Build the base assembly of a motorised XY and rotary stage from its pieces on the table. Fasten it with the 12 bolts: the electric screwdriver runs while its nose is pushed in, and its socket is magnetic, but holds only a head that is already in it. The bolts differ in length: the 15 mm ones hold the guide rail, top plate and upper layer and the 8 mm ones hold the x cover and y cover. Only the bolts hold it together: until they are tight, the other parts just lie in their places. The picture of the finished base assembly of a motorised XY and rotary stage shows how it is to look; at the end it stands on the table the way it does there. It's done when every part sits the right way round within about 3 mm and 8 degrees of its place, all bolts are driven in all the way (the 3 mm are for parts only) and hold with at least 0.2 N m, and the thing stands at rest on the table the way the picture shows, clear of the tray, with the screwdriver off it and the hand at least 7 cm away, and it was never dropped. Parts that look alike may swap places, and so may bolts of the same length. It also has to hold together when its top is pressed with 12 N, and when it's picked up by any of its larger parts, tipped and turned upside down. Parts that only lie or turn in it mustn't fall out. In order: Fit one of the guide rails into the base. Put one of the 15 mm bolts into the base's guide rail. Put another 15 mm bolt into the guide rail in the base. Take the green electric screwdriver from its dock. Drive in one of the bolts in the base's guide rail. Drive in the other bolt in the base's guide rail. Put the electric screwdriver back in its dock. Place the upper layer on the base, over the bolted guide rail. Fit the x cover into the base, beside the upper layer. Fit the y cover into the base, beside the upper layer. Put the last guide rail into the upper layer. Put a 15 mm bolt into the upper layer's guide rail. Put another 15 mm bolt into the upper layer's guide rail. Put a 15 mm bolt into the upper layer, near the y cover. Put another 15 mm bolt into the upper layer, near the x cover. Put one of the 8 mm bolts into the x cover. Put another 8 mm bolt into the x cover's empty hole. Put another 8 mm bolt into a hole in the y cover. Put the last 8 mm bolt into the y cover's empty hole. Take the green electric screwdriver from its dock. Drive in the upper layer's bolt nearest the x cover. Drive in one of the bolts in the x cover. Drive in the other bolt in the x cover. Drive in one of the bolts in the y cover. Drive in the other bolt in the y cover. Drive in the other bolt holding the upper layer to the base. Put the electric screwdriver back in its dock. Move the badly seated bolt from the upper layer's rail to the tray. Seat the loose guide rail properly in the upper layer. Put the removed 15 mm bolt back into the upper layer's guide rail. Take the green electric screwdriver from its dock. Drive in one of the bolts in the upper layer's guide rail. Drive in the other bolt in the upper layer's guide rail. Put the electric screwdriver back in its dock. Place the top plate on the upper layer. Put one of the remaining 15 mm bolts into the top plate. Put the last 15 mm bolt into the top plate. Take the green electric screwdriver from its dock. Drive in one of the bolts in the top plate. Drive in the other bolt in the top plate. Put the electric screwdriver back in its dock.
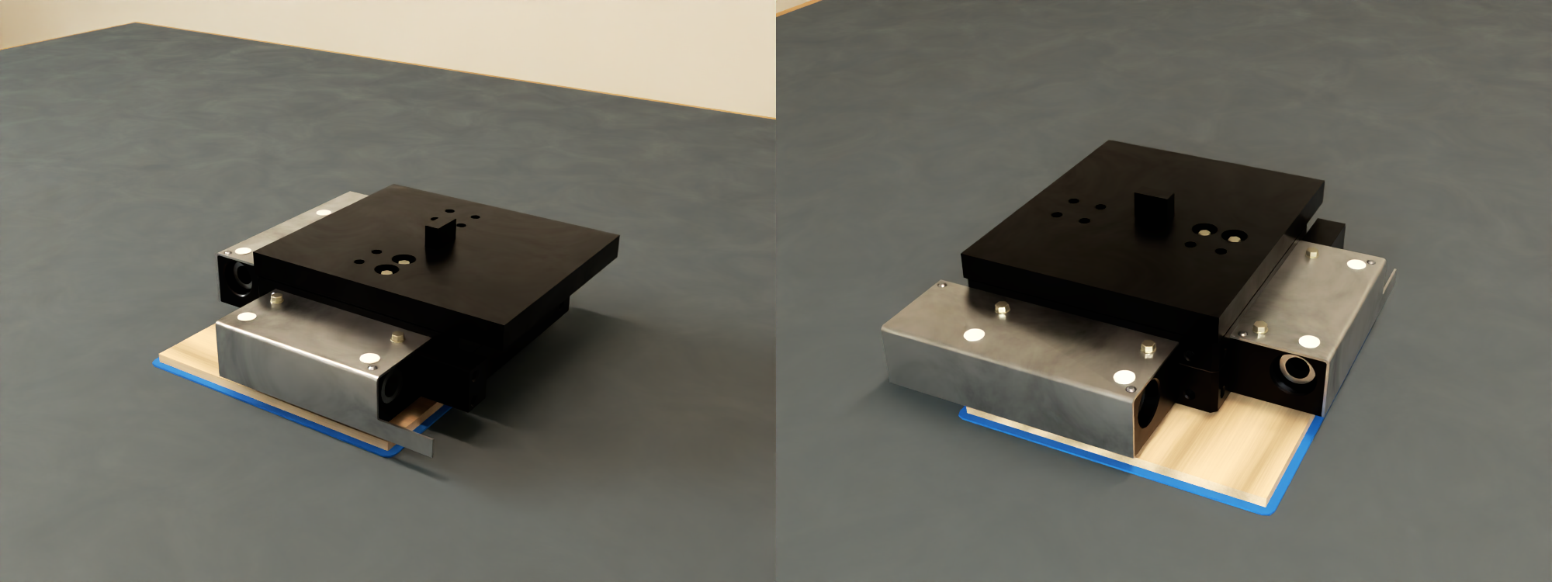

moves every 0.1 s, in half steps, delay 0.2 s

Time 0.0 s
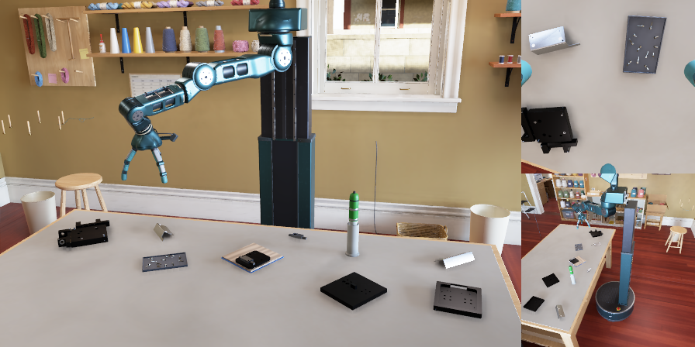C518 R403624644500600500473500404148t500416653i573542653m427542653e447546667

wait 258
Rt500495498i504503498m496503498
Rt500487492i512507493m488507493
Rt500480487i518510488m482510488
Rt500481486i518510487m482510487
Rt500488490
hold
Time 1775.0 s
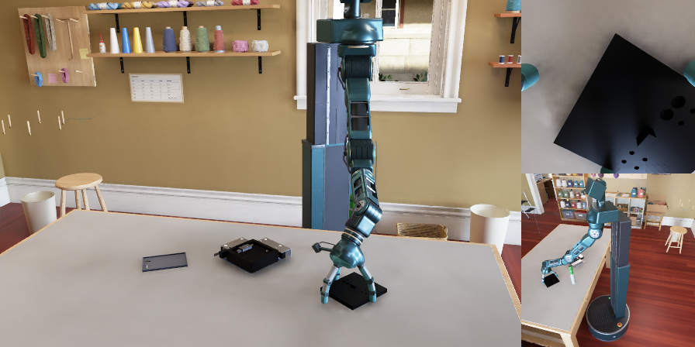C518 R556692563494600495579508560145t500423652i572542652m428542652e580608637

Rt500519503i466481504m534481504
Rt500517502i466480504m534481504
Rt500510501
hold
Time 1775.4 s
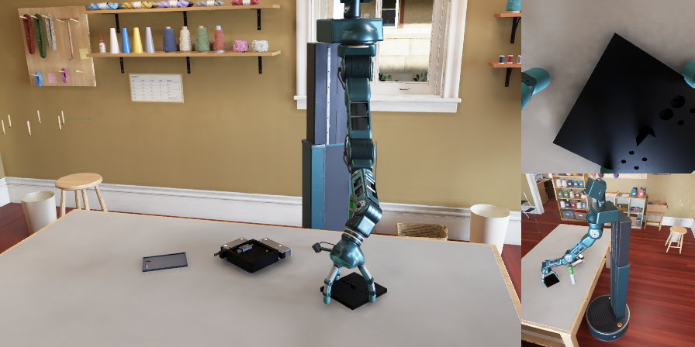C518 R556692563494600495579508560134t500435655i570540652m430540652e580608636

R500500500
Rt500501500
hold
hold
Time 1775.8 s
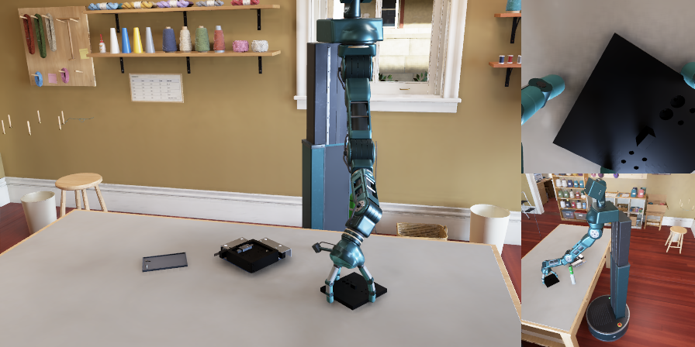C518 R556692563494600495580508560127t500445656i570540652m430540652e580608637

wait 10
R500492500
R500478500
R494458500497500501500
R487440500
R466436507497504501500
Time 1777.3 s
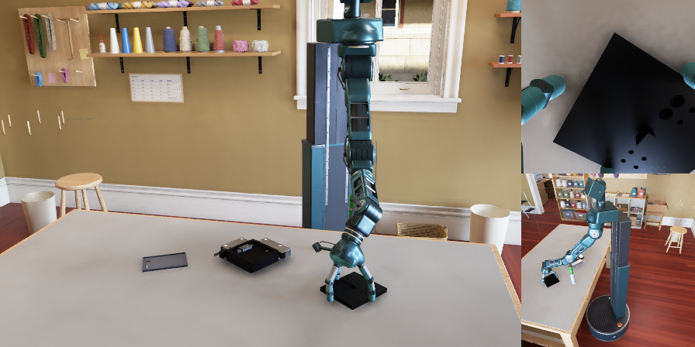C518 R556692564493600495580508560127t500446656i570540652m430540652e580610638

R439436511495506503500
R417442514494508504500
R409444513494508504500
R409446513494508504500
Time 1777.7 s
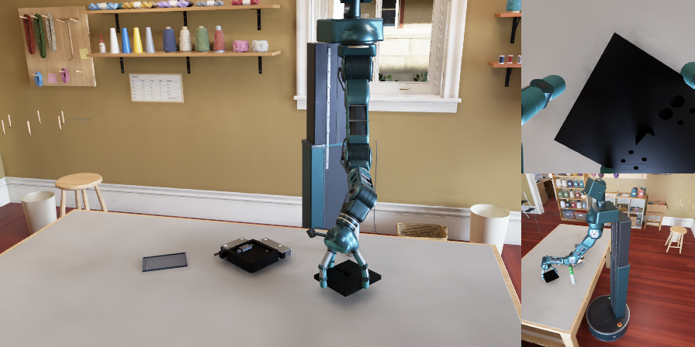C518 R549680564491599492581512558126t500446656i570540652m430540652e578615644

R412446517494508504500
R411446519494508504500
R410446516492508504500
R408446515492508504500
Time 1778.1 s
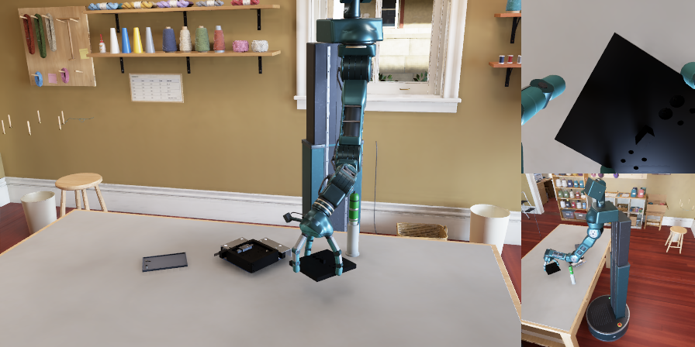C518 R530670567487598488583517553126t500446656i570540652m430540652e571616647

R408446515494508506500
R410448516494508506500
R412448517494508504500
R416450518492508504500
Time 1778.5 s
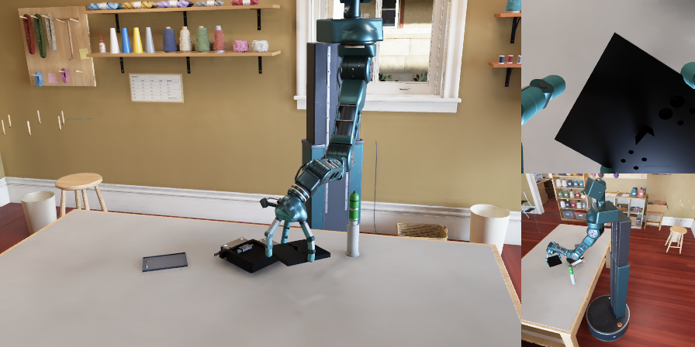C518 R512660570483597484585523547126t500446656i570540652m430540652e564614648

R420454517494508504500
R435460512494508504500
R451468509
R473480506m533481504
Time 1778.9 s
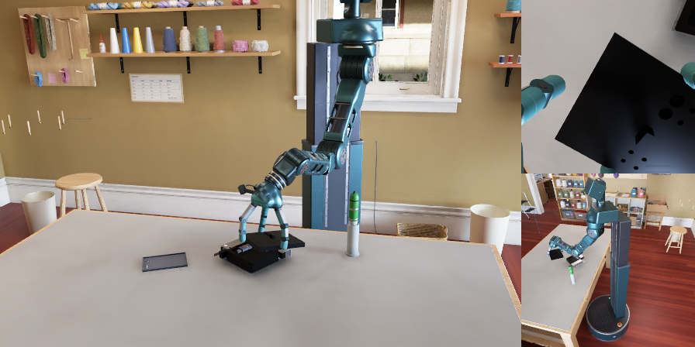C518 R494650573478596480587528541126t500446656i570540652m430540652e556611648

R490488503500502500500
hold
hold
hold
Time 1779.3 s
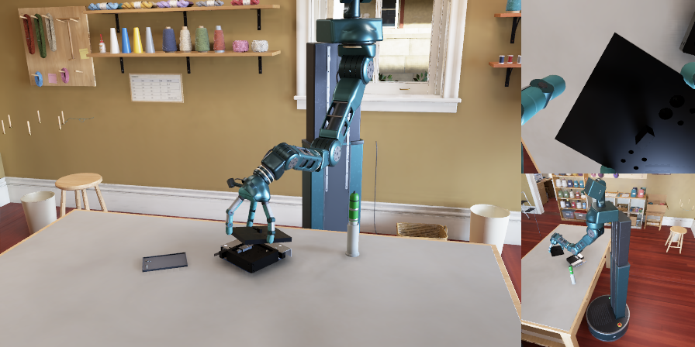C518 R486647574476595479587530538126t500446656i570540652m430540652e553609647

hold
hold
hold
hold
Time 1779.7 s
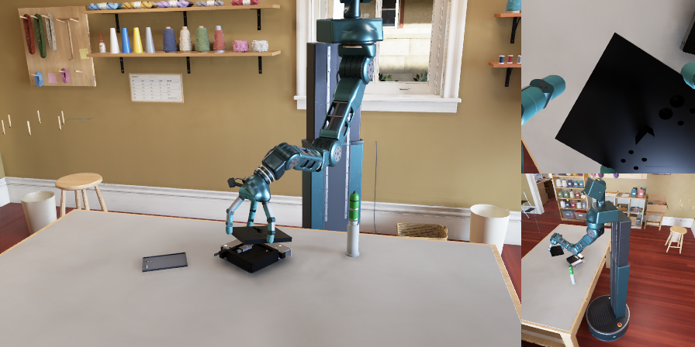C518 R487647574476595479587531538126t500446656i570540652m430540652e553609647

hold
B496500501
R502494501 B487500502
R506494500501498498500 B475500505
R508492503 B464500507
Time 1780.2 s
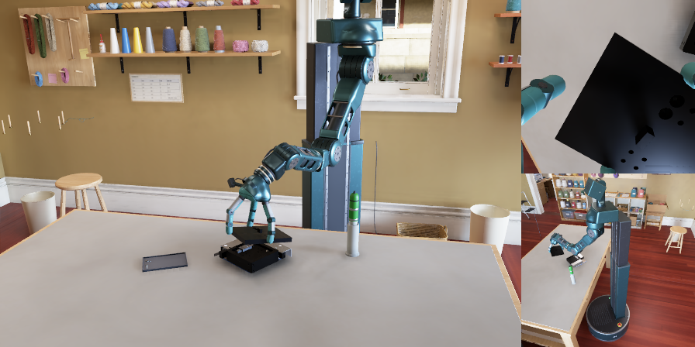C518 R487647574476595479587531538126t500446656i570540652m430540652e553609647

R509490503498498499500 B453500509
R509490503498498499500 B444499511
R513492500 B437499513
R511494498501498498500 B433499513
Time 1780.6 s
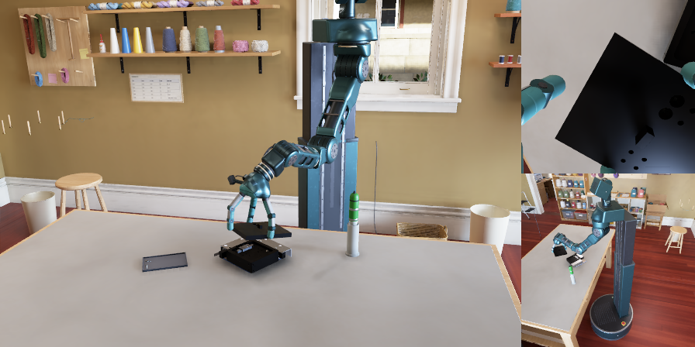C518 R487647584477595478586531540126t500446656i570540652m430540652e551609660

B431499512
B431499513
R502494501 B432499513
B436499512
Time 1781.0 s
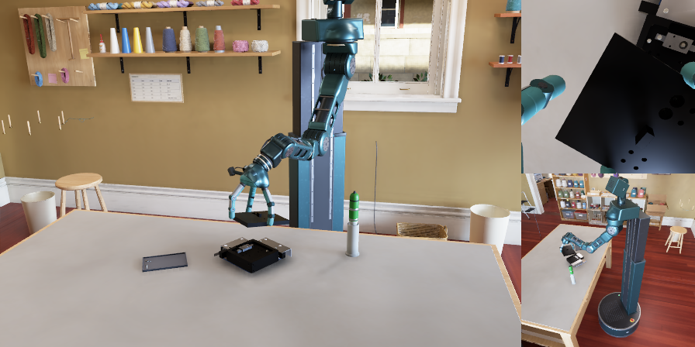C518 R486647606478595477584530545126t500446656i570540652m430540652e546609684

R502494501 B442499511
R497496501 B451500509
R493498501 B461500507
R490498502501502498500 B472500505
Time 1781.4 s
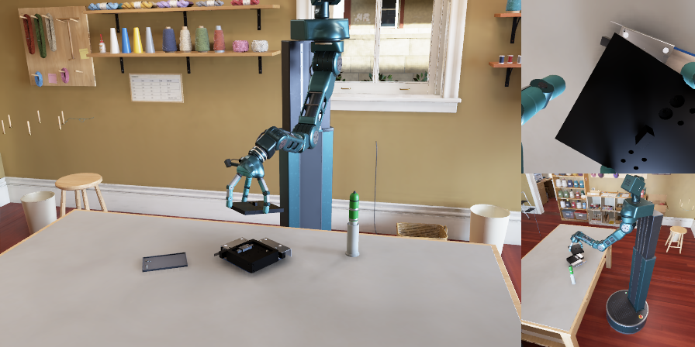C518 R483646629479595476582531548126t500446656i570540652m431540652e540609708

R496498500 B483500504
R496496500
R495496502500502500500 B501500500
R493496501 B504500498
